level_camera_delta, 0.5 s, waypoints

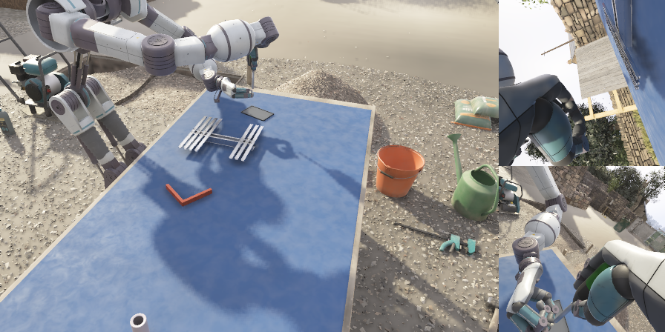R 27 655 1686, -2 98 19, -19 -19 96, 20, tips 21 37 153, 34 76 155, 9 79 154. L 35 806 1689, 100 9 -4, 2 28 96, 0, tips 24 -50 133, 28 -65 135, 9 -54 84. Base. Camera 968, 1 59 81, 100 -2 0

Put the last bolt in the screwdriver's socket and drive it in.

R500519499500500500485t501527491i498490497m499486494 L500500500t500497499i501502499m500500501 B500500500
